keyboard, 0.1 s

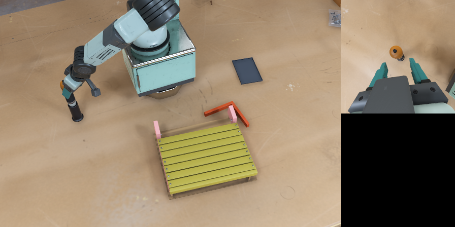R -411 1016 933, -44 86 26, 52 1 85, 62. Camera 1219, -4 78 62, 100 5 0

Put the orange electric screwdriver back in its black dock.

> d9 r10 s5
